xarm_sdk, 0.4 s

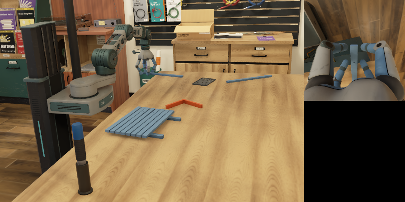R 196 671 774, 0 0 -100, 85 53 0, 58, tips 0 -39 157, 38 0 158, 0 38 158, -39 0 158. Base. Camera 994 -1666 1400, -30 90 -32, 95 30 -5
arm.set_servo_cartesian([195.6, 670.7, 774.3, -179.9, 0.1, 121.7])
arm.set_gripper_position(307)
arm.move_thumb(0.0, -38.5, 157.4)
arm.move_index(38.1, 0.0, 158.0)
arm.move_middle(0.0, 38.3, 157.8)
arm.move_ring(-38.6, 0.0, 157.6)
base.move(0.0, 0.0, 0.0)

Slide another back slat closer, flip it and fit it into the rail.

arm.set_servo_cartesian([195.5, 671.0, 773.9, -179.9, 0.0, 121.7])
arm.set_gripper_position(250)
arm.move_thumb(0.0, -33.5, 157.4)
arm.move_index(32.1, 0.0, 158.0)
arm.move_middle(0.0, 32.3, 157.8)
arm.move_ring(-33.6, 0.0, 157.6)
base.move(-0.1, 0.0, 0.0)
